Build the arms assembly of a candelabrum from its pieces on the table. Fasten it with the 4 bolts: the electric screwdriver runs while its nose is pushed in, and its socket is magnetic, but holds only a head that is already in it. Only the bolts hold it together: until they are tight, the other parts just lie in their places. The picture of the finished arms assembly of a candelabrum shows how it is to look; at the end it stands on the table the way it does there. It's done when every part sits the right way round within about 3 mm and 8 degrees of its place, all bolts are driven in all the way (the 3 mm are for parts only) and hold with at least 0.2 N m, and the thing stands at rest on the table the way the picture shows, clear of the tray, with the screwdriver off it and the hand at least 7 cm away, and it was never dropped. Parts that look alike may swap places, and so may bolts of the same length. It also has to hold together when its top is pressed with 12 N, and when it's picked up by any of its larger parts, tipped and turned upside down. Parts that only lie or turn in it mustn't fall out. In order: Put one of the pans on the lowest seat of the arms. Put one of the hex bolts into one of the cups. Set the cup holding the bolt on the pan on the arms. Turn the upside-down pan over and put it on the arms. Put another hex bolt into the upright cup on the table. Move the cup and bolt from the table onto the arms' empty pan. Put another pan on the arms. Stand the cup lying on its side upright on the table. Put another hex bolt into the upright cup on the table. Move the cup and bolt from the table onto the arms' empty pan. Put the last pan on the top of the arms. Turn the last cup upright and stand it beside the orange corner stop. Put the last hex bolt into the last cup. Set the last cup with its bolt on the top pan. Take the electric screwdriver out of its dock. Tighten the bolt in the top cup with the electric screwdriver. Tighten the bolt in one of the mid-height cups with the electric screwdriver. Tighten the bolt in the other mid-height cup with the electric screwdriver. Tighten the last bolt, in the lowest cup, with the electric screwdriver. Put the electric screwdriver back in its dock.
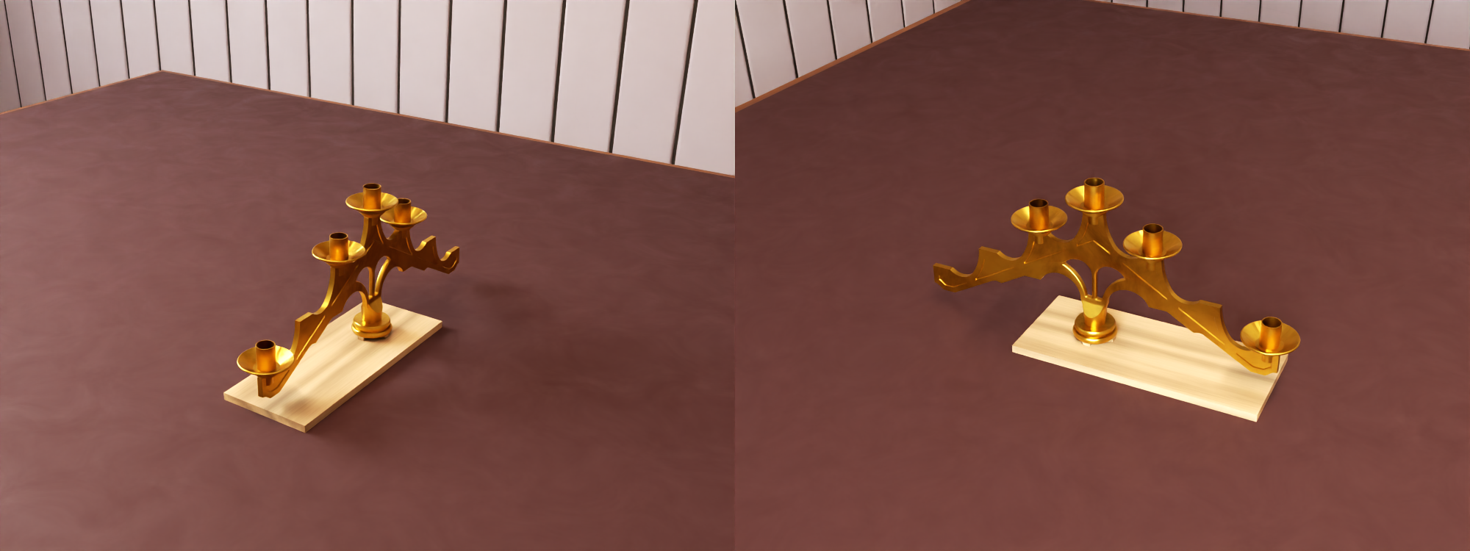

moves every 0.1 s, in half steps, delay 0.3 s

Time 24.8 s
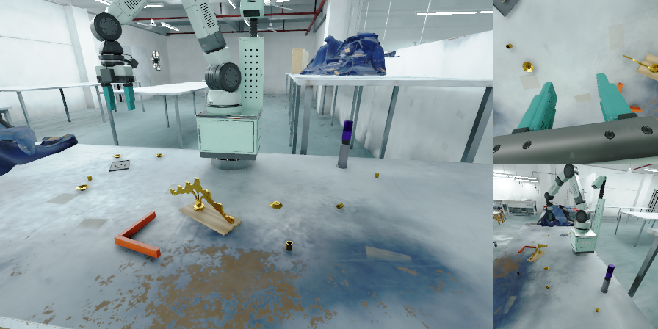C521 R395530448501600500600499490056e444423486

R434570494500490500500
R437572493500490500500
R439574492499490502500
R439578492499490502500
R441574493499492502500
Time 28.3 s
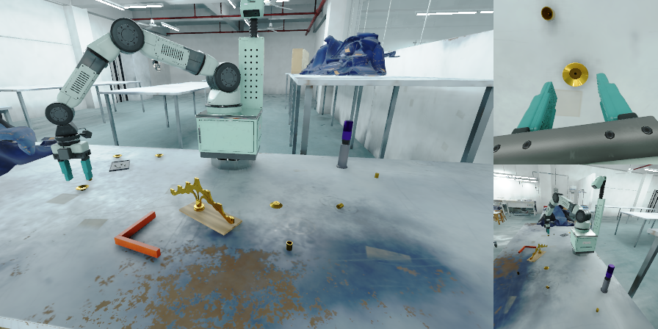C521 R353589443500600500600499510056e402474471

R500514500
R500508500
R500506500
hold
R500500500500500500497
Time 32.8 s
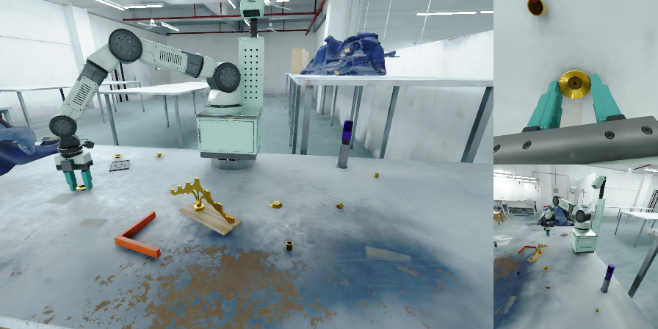C521 R353596442500600500600500510041e400477472

R540476464500494500500
R551474456500492500500
R560470447500492500500
R569466443500490500500
R574468446500488500500
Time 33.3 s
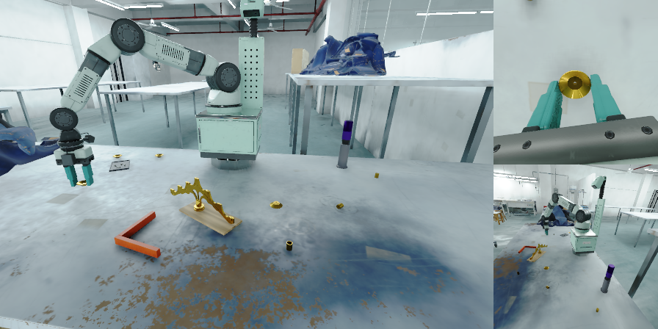C521 R361589436500600500599500514041e406469468

R575470444500486500500
R574470441501486498500
R578468438501486498500
R580470439500484500500
R580474444500484500500
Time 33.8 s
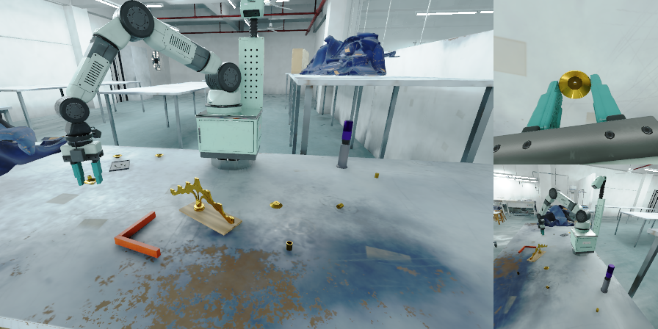C521 R380580420500600500597500525041e418460459

R584476448500484500500
R585480455500484500500
R585480460500482500500
R590480463501482498500
R591484465501484498500
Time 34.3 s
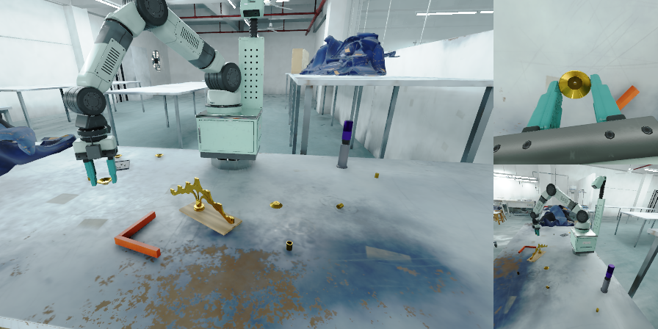C521 R402573405500600500592500539041e432453452

R596488465500482500500
R594492469500482500500
R596494474498484499500
R594494478498484499500
R598498478500482500500
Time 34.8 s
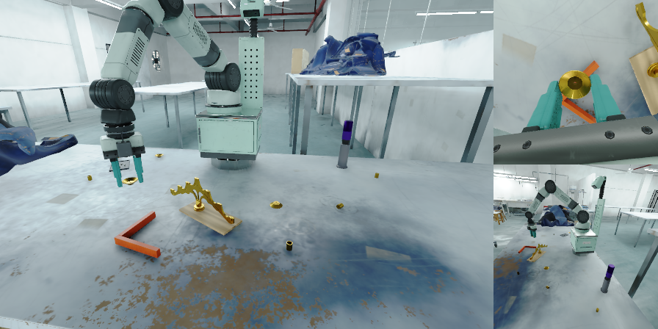C521 R428568395500600500584500554041e445449447

R592508481500484500500
R595512480500486500500
R596512483500486500500
R596514488500486500500
R597516490501488498500
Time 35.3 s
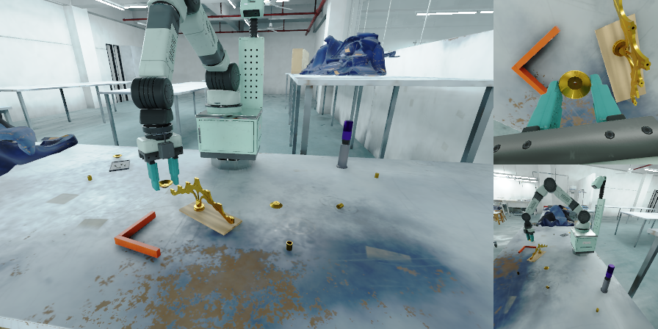C521 R454569389500600500575500566041e459449442

R592516490501488498500
R581516489500490500500
R572514489500492500500
R563512491500494500500
R555516494500496500500
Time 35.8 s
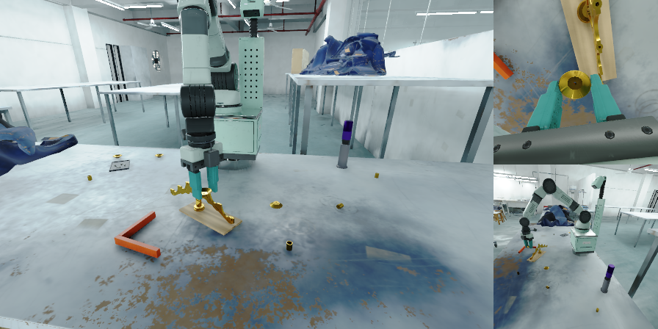C521 R480573386500600500566500575041e473452437

R538518495498496499500
R521518497
R509516500
R500512500
R500506500
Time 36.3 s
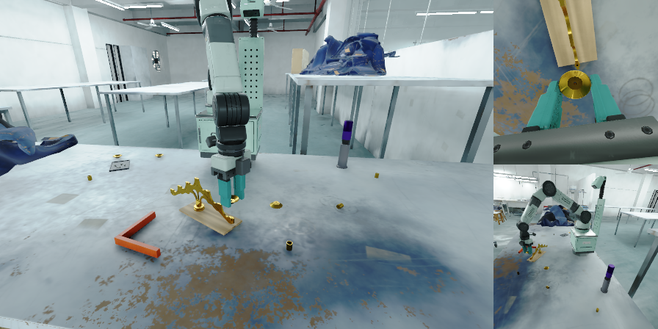C521 R494577384500600500563500578041e481457435

R500504500
hold
hold
hold
hold
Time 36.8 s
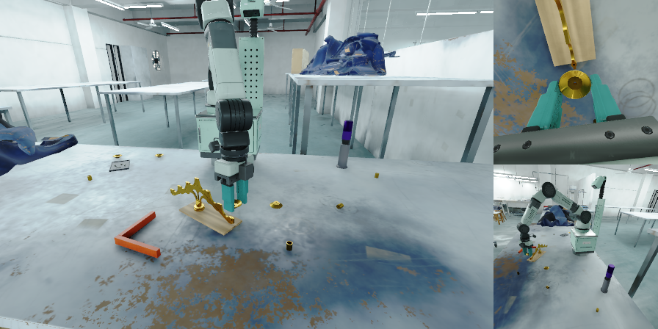C521 R495580384500600500563500578041e481458434

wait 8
R499502502
R496510504
R495518506500498500500
R492522507502496501500
R493522505500496500500
R494522504500496500500
R496520504
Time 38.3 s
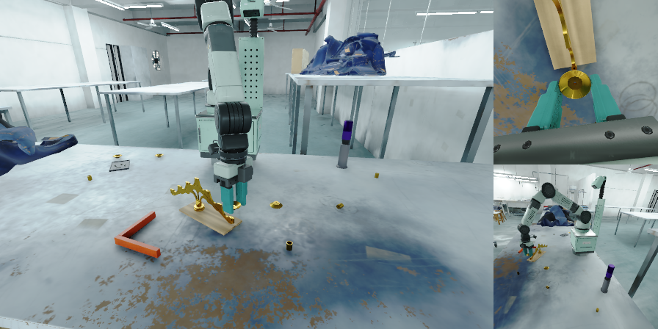C521 R494582385500600500562500579041e480460433

R499514502
R500508500
R500504500
R500502500
R500502500
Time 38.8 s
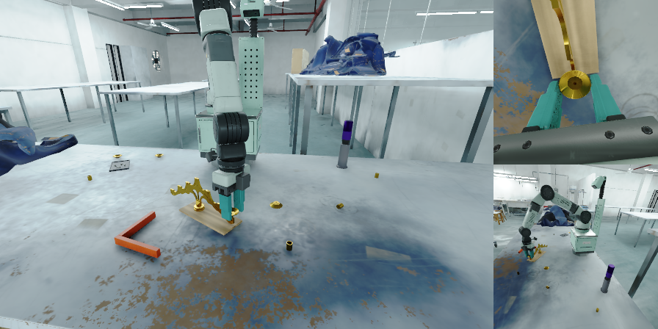C521 R493587386500600500560500580041e480463432

hold
hold
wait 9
R500500500500494500500
R500500500500486500500
R500500500500488500500
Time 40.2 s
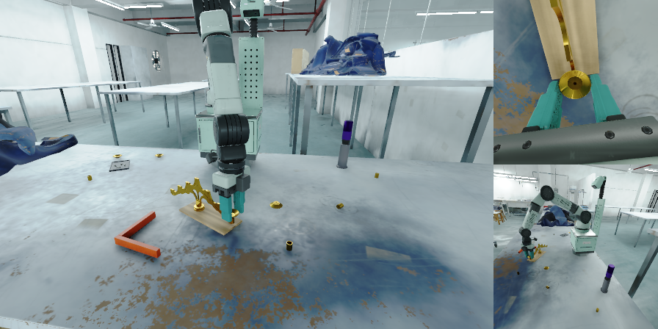C521 R492588386500600500560500580041e480463431

R500502500
hold
R500502500
R500502500
R500502500
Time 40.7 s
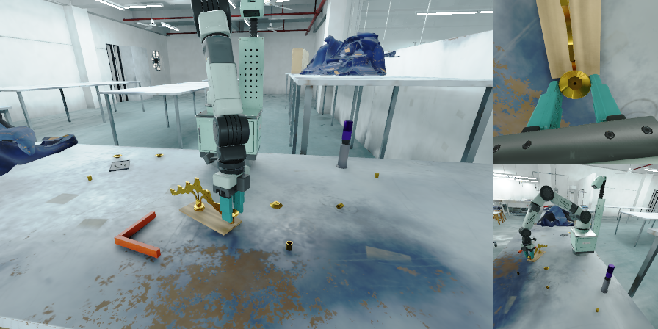C521 R492588386500600500554500584041e479463431

R500502500
R500502500
R500500500
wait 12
R500500500500504500500
R501500498500514500500
R501500498500520500500
hold
